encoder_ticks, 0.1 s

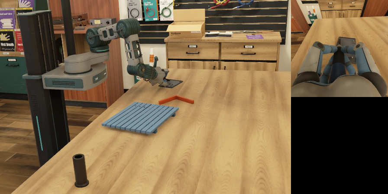R joints -64 92 69 109 -66 21 38, 455 307 818, 8 92 -39, 68 -34 -65, 24, tips 0 -22 155, 20 0 155, 0 21 155, -22 0 156. Torso joints 588. Base. Camera 994 -1666 1400, -30 90 -32, 95 30 -5
1324,3090,2828,3294,1298,2291,2480,24,0,-22,155,20,0,155,0,21,155,-22,0,156,588,0,0,2048

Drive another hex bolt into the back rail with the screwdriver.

1319,3089,2823,3299,1300,2285,2481,10,-1,-4,146,-8,1,138,-6,-12,134,13,1,132,588,0,0,2048
